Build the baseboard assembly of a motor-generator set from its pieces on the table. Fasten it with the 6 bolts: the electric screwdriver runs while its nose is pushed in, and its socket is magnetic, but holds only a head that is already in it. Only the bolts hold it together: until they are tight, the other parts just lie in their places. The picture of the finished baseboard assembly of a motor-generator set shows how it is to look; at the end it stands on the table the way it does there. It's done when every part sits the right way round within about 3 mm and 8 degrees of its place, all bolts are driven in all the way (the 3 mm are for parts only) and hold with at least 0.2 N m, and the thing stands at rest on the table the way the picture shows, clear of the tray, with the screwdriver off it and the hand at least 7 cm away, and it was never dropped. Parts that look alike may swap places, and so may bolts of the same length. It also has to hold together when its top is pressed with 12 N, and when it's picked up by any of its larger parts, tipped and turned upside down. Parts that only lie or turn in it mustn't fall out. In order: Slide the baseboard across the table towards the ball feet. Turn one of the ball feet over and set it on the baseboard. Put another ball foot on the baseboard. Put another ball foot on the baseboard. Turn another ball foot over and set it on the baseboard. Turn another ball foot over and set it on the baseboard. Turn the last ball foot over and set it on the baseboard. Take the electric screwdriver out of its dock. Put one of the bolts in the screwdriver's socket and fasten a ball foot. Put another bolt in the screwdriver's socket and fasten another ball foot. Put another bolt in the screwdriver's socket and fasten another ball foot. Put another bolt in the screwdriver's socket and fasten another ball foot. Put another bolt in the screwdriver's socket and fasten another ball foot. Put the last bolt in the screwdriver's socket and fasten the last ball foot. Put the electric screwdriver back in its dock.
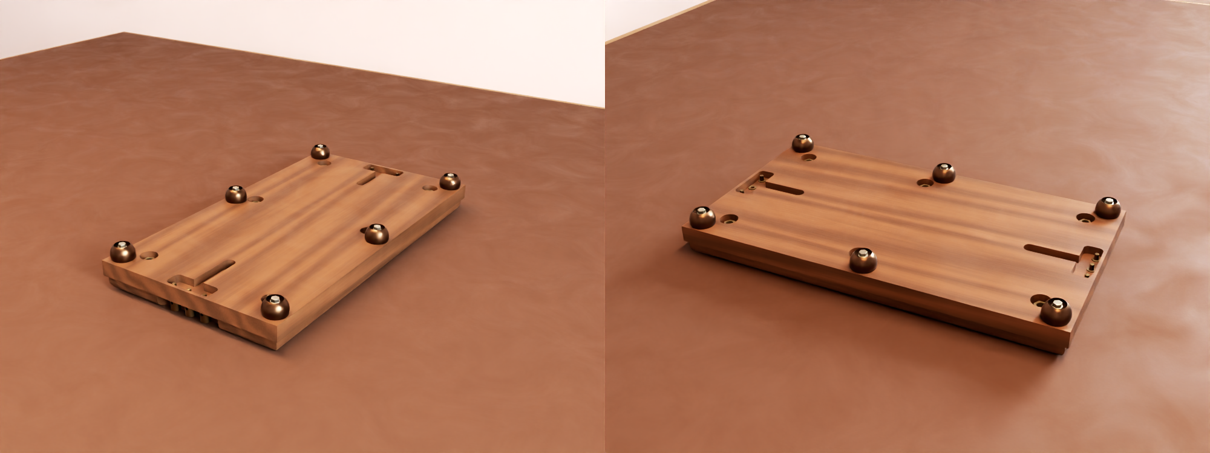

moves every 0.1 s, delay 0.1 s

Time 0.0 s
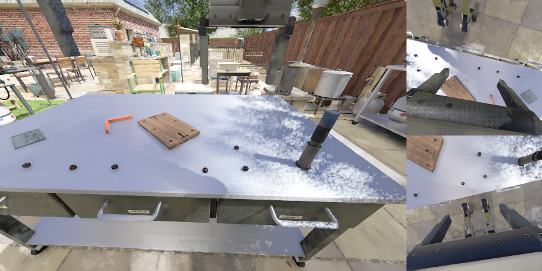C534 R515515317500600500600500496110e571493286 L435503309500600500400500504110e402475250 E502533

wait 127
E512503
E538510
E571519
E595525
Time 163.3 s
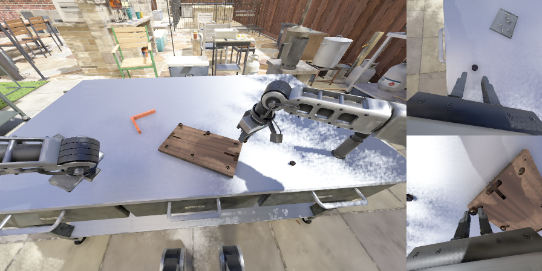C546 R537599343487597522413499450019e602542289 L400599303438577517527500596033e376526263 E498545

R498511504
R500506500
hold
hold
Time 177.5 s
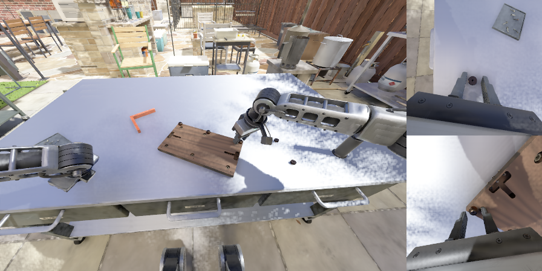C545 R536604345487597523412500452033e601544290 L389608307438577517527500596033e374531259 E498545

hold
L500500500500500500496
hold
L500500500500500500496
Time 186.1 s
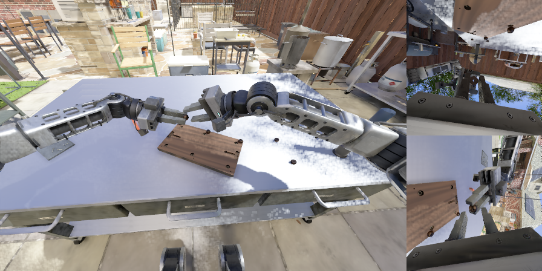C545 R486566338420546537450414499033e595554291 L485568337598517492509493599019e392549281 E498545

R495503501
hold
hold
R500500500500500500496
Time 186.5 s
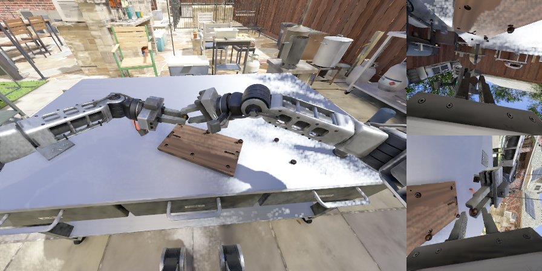C546 R484567339420546537450414499033e594555291 L485568337598517492509493599019e392549281 E498545

hold
R500500500500500500496
hold
R501500500500500500496
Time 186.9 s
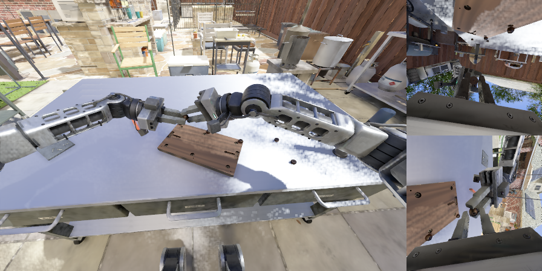C546 R484567339420546537450414499025e594555291 L485568337598517492509493599019e392549281 E498545

hold
R500500500500500500496
hold
R500500500500500500496
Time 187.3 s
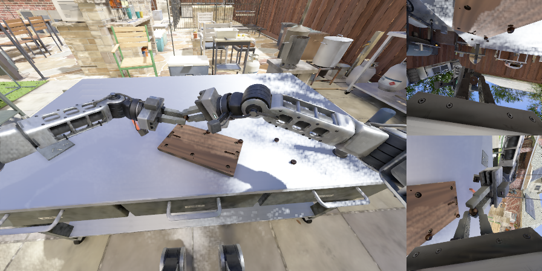C546 R484567339420546537450414499019e594555291 L485568337598517492509493599019e392549281 E498545

hold
R500500500500500500496
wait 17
L500500500500500500515
L500500500500500500514
hold
hold
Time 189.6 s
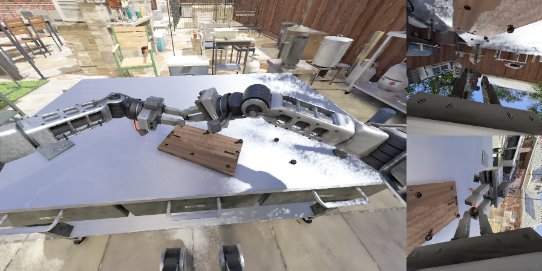C546 R484567339420546537450414499019e594555291 L485568337598517492509493599033e392549281 E498545

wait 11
R501499499 L499501500
R505497498500500499500 L494504500
R512499494500500495500e509489497 L487507500504500501500
R522507486501500485500 L481508498513501505500
R531517478500500476500 L480508496521501508500
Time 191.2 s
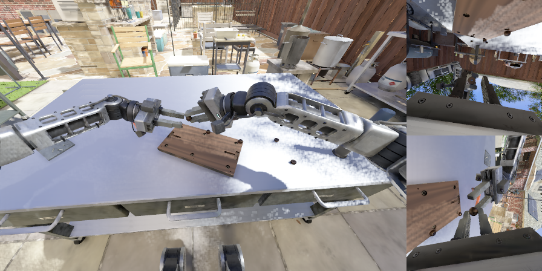C546 R490568335425554538441420498019e598551290 L480572337598521493510484598033e390549279 E498545

R535524474499500470500 L484506494527502511500
R536528473498499468500 L488502493530504513500
R537532472497498467500 L489500493530506514500
R537534472496497468500 L490500492529507515500
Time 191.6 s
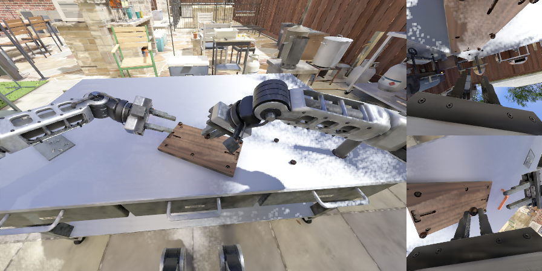C545 R506580324457583535411454499019e600544290 L474573334592540501522447582033e384544273 E498545

R536535473495497470500e492491508 L490500491528510516500
R532534475495497472500 L490500491526512517500
R525532480495498478500 L490501491525513517500
R518528486496499485500 L489501491525513517500e494485492
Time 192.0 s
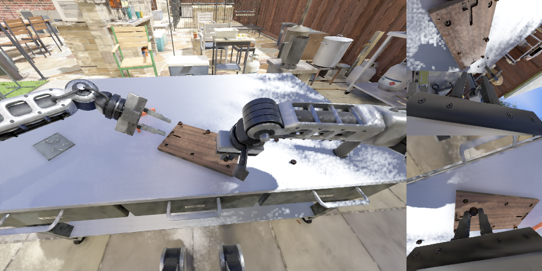C546 R518592314489595529401489497019e597542293 L470573331582557507546429553033e381540270 E498545

R510521494498499492500 L488501492525514517500
R504513499 L488501492525515518500
R501506500 L487503492523515519500
R500501499500500500500 L488502493522516519500
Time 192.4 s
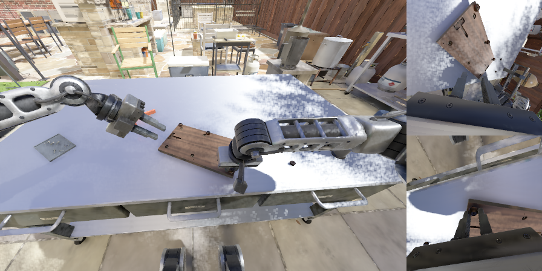C546 R522602312499597526400500496019e595546293 L464575327564575517575434507033e377535266 E498545

R500500499 L488502493522517519500
R500500500 L488502493520517519500
L488502492518518521500
L487503492516519522500
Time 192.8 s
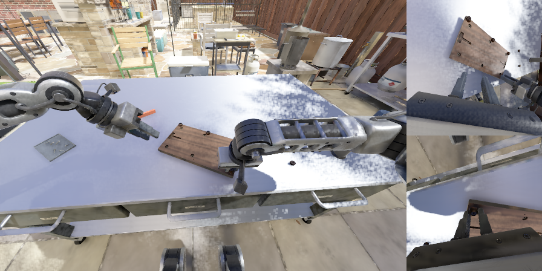C545 R522602311499597526400500496019e595546294 L458576323545585528587464468033e376532264 E498545

L487503492513520522500
L489503492510518520500
L492501495507514515500
L495501497504509509500
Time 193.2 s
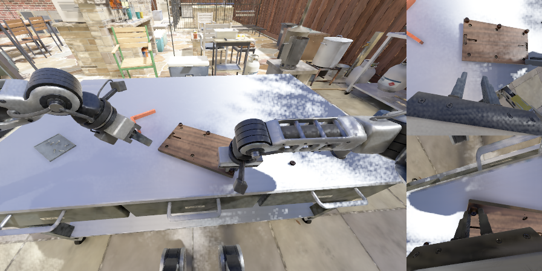C546 R522602311499597526400500496019e595546294 L454577320529590532582494443033e376531264 E498545

L498501499502504504500
hold
hold
hold
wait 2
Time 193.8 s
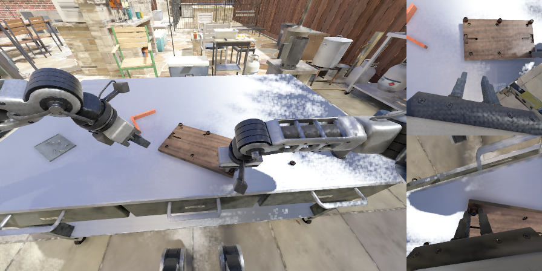C546 R522602311499597526400500496019e595546294 L453577320526591533579500438033e377531265 E498545

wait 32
R500502499
R501503499
R501504499
R500504500
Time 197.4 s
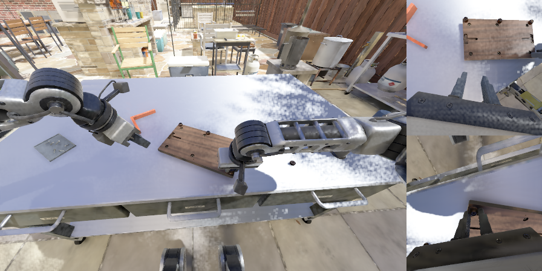C545 R522604311499597526400500496019e595546293 L453577320526591533579500438033e377531265 E498545

R500505500
R500505501
R500503501
R500500500
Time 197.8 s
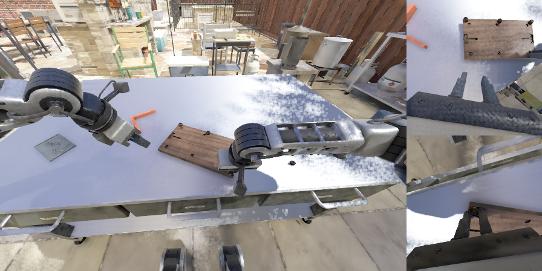C545 R522605311499597526400500496019e595547293 L453577320526591533579500438033e377531265 E498545

hold
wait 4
R500500500500500500515
R500500500500500500514
hold
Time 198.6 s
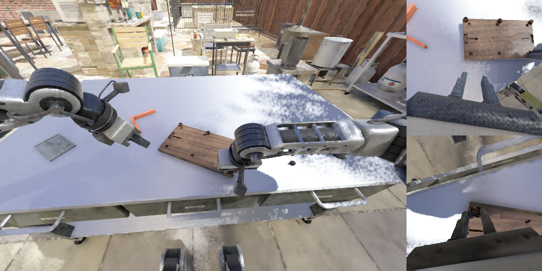C546 R522605311499597526400500496033e595547293 L453577320526591533579500438033e377531265 E498545

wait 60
R500499500
R500494501
R503488503500501499500
R513484508502505498500
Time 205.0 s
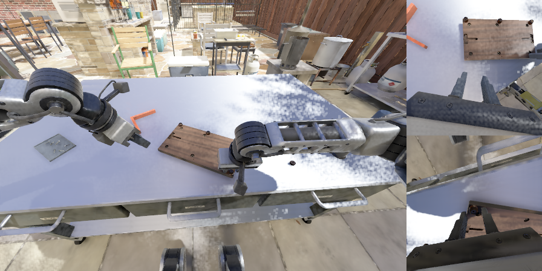C546 R523602312499597526400500496033e595546293 L453577320526591533579500438033e377531265 E498545

R523483515503509497500
R533486523505513496500
R540490528506516496500
R543493529508517496500
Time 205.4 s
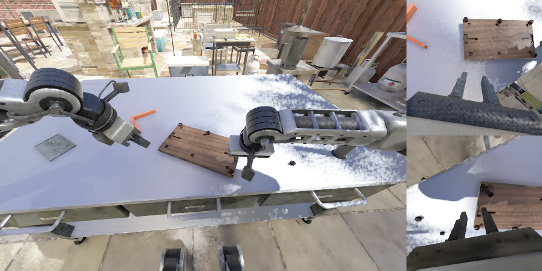C546 R534597319508595531401504512033e600542291 L453577320526591533579500438033e377531265 E498545

R543494530509516496500
R542495530509516496500
R541497531509516496500e510494491
R541500531509516496500
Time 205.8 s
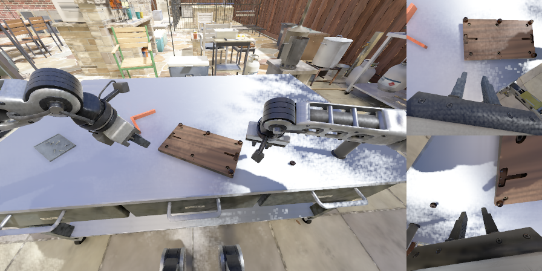C545 R553594332522589539407507537033e607540284 L453577320526591533579500438033e377531265 E498545

R542503530509516496500
R542506530510515497500
R539508530511514497500
R534513525510512497500
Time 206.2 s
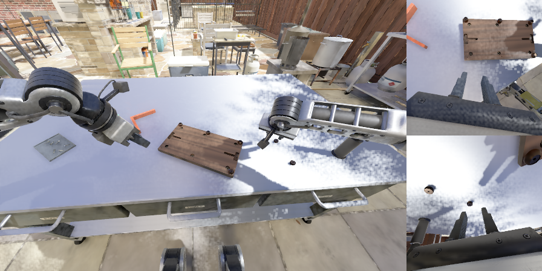C545 R572596346537582544419504559033e610540281 L453577320526591533579500438033e377531265 E498545

R526518518507509498500
R514518510504505499500
R505514503502501500500
R501507500
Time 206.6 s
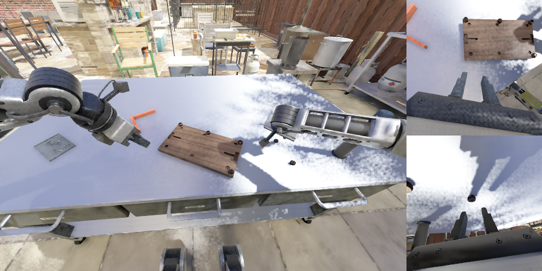C546 R581603353544577547427500568033e610544280 L453577320526591533579500438033e377530265 E498545

R500503500
hold
hold
hold
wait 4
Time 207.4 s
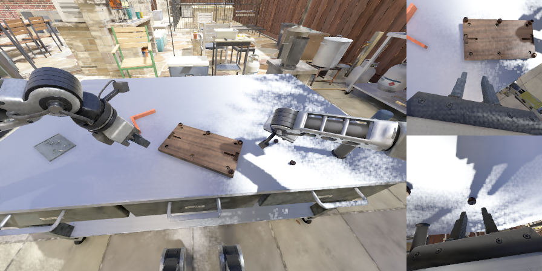C546 R581604353543577547426500568033e610544280 L453577320526591533579500438033e377531265 E498545

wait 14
R499503499
R499506499
R499509499
R499510499
R499510499
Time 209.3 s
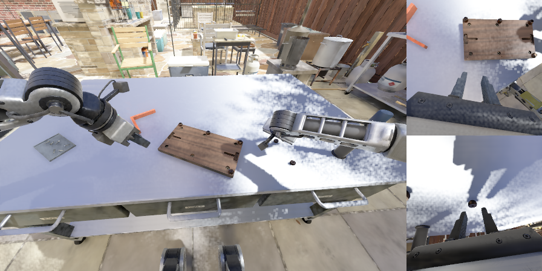C546 R581606352544577547426500568033e610545280 L453577320526591533579500438033e377531265 E498545

R499508499
R500504500e499498502
hold
hold
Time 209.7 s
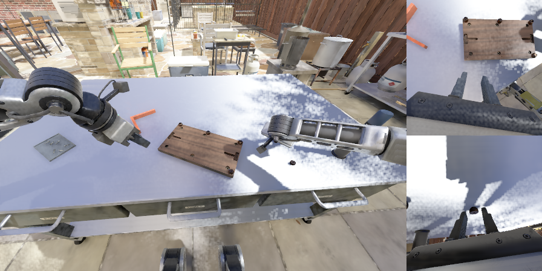C546 R581609352544577547426500568033e609545281 L453577320526591533579500438033e377530265 E498545

R500500500500500500496
hold
R500500500500500500496
hold
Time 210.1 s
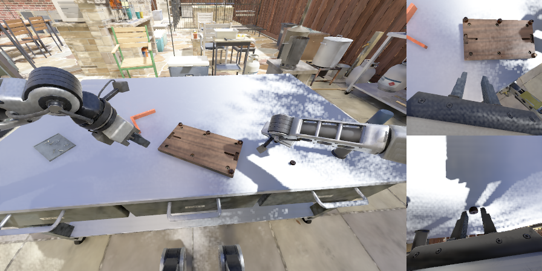C546 R581609352543577547426500568025e609545281 L453577320526591533579500438033e377530265 E498545

R500500500500500500496
hold
R500500500500500500496
hold
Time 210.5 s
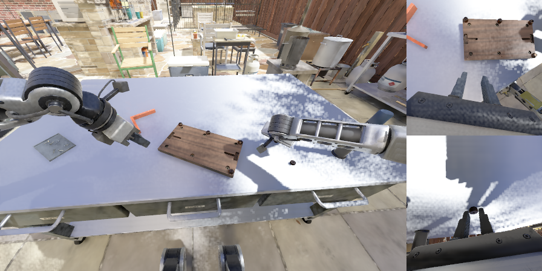C546 R581609352543577547426500568021e609545281 L453577320526591533579500438033e377530265 E498545

R500500500500500500496
hold
R500500500500500500496
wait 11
R500498500
R500494500
R499488499
R497479499500500502500
